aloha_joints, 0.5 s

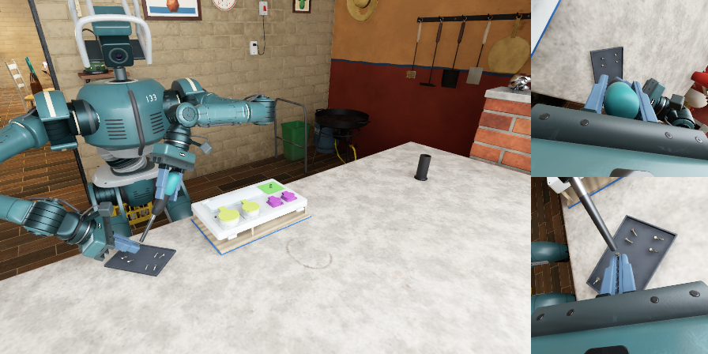R joints 74 54 -87 97 -60 57 -52, 462 -134 42, -4 70 -71, 98 -11 -17, 2. L joints 91 26 -82 107 -103 69 -70, 470 -32 162, 32 -44 -84, 36 -76 54, 35. Torso joints 274. Base. Camera 1163 -209 530, -74 51 -43, 57 82 -1
[1.580, 0.460, -1.428, 1.869, -1.793, 1.197, -1.226, 0.31, 1.297, 0.943, -1.513, 1.686, -1.039, 0.996, -0.908, 0.02, 0.274, 0.000, 0.000, 0.000]

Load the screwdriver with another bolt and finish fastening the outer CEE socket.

[1.576, 0.462, -1.430, 1.871, -1.797, 1.193, -1.224, 0.00, 1.326, 0.934, -1.538, 1.695, -1.026, 0.997, -0.830, 0.00, 0.276, 0.000, 0.000, 0.000]
